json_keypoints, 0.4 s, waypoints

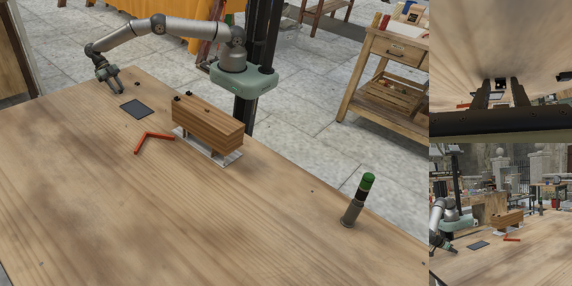R 575 -282 777, -11 70 -71, -99 -16 0, 34. Base. Camera 1247 1006 1620, -57 -51 -65, -70 71 6
{"arm": {"points": [588.3, -365.7, 861.6, 601.5, -277.6, 776.7, 548.0, -286.3, 776.7]}, "base": [0.0, 0.0, 0.000]}

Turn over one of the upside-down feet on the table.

{"arm": {"points": [588.2, -365.6, 861.8, 584.7, -280.3, 776.8, 564.7, -283.6, 776.8]}, "base": [0.0, 0.2, 0.000]}
